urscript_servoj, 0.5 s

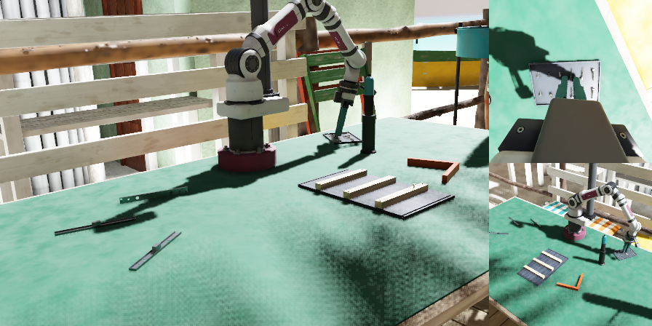R joints -90 51 88 -5 59 -165, -32 415 24, -14 -18 -97, -79 62 0, 11. Camera 1165 -850 396, -78 56 -26, 60 80 -5
servoj([-1.5718, 0.8962, 1.5399, -0.0931, 1.0362, -2.8799])
rq_move(220)

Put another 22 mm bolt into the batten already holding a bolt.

servoj([-1.5740, 0.9141, 1.5343, -0.0926, 1.0242, -2.8952])
